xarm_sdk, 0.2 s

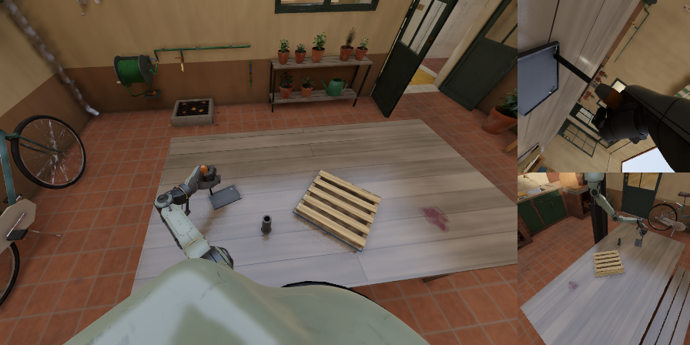R 314 593 157, 90 -44 -6, 43 90 -5, 0, tips 44 76 123, 27 49 77, 7 49 77, -13 45 71. Base. Head 50 50. Camera 80 59 845, 41 49 -77, 76 -64 0
arm.set_servo_cartesian([313.8, 592.8, 157.1, -140.8, 85.8, -166.6])
arm.set_gripper_position(0)
arm.move_thumb(43.7, 75.8, 122.8)
arm.move_index(27.2, 49.3, 77.3)
arm.move_middle(7.0, 48.5, 77.5)
arm.move_ring(-13.5, 45.2, 70.8)
base.move(0.0, 0.0, 0.0)
head.move(49.9, 50.0)

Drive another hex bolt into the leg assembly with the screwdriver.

arm.set_servo_cartesian([311.3, 588.1, 156.9, -140.6, 85.8, -170.5])
arm.move_thumb(42.8, 77.7, 121.5)
arm.move_index(27.3, 56.2, 70.3)
arm.move_middle(6.8, 55.4, 72.4)
arm.move_ring(-13.7, 47.0, 68.4)
base.move(0.0, -0.1, 0.0)
head.move(49.7, 50.0)
